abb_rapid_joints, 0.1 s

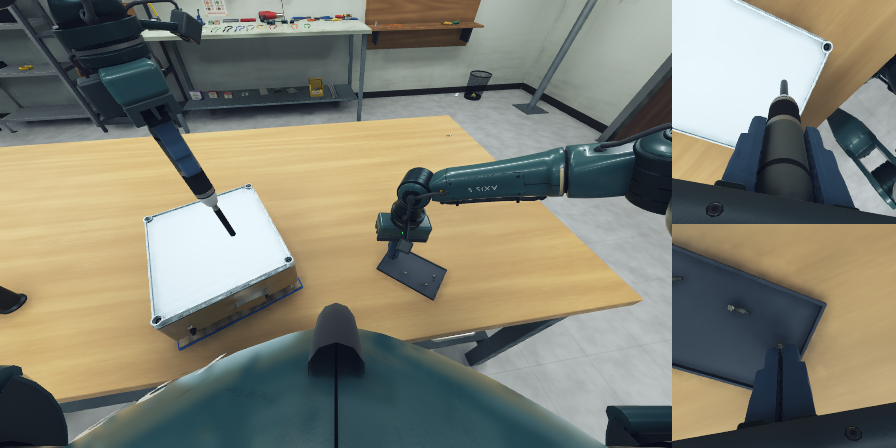R joints 92 31 -120 94 -88 59 -118, 464 -144 29, -1 4 -100, 1 100 4, 2. L joints 124 53 -101 108 -62 95 6, 400 211 339, -1 -10 -99, -77 -64 7, 29. Torso joints 364. Base. Head 0 48. Camera 108 0 530, 67 0 -74, 0 -100 0
T_ROB_R: MoveAbsJ [92.3,31.4,-119.7,94.0,-88.4,59.5,-118.0], vmax, fine, tool0;
T_ROB_R: g_MoveTo 1.6;
T_ROB_L: MoveAbsJ [124.2,53.0,-101.1,108.5,-62.0,94.7,5.9], vmax, fine, tool0;
T_ROB_L: g_MoveTo 29.4;
Set_torso [364.0];
Set_base [0.0,0.0,0.0];
Set_head [0.0,47.9];

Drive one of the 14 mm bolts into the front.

T_ROB_R: MoveAbsJ [91.3,31.2,-117.2,92.7,-84.4,57.0,-107.9], vmax, fine, tool0;
T_ROB_R: g_MoveTo 0.0;
T_ROB_L: MoveAbsJ [120.0,52.0,-99.5,101.7,-60.2,89.9,0.8], vmax, fine, tool0;
T_ROB_L: g_MoveTo 15.3;
Set_torso [368.9];
Set_base [0.1,0.0,0.0];
